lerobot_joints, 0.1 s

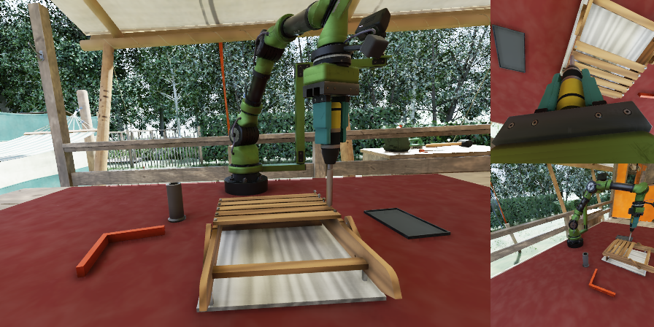R joints -40 27 -25 78 -15 92 134, 430 182 217, 0 0 -100, 55 -84 0, 34. Camera 864 39 243, -99 -4 -16, -4 100 -5
{"j1.pos": -40.0, "j2.pos": 27.5, "j3.pos": -25.1, "j4.pos": 78.3, "j5.pos": -15.5, "j6.pos": 91.5, "j7.pos": 134.0, "grip.pos": 36}

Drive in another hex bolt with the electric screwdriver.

{"j1.pos": -40.1, "j2.pos": 27.6, "j3.pos": -25.0, "j4.pos": 78.8, "j5.pos": -15.1, "j6.pos": 90.8, "j7.pos": 134.3, "grip.pos": 25}
